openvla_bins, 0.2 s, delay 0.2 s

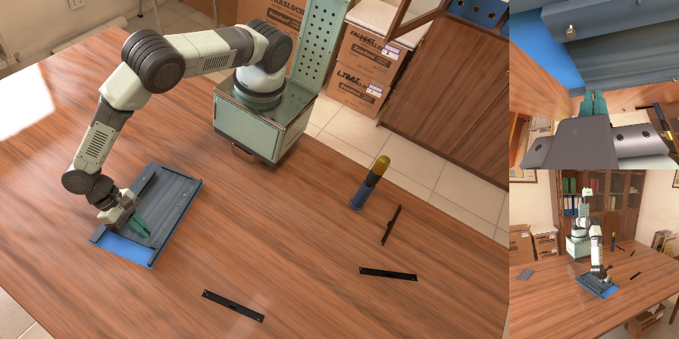R -295 167 965, 50 70 51, 35 -71 61, 6. Camera 1703, 12 -62 -78

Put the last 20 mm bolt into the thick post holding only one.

130 130 128 128 128 128 9
